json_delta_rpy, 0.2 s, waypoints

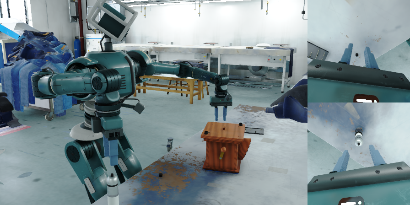R 448 -584 273, 0 0 -100, 76 -65 0, 56. L 470 372 124, 1 0 -100, -86 -51 -1, 32. Base. Camera 946 -1248 623, -46 85 -24, 88 47 -2

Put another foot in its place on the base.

{"left": {"position": {"x": -29.7, "y": 39.3, "z": -19.3}, "rotation": {"roll": -0.1, "pitch": 0.3, "yaw": 1.9}}, "base": {"forward": 0.0, "left": -0.1, "turn_left": 0.0}}
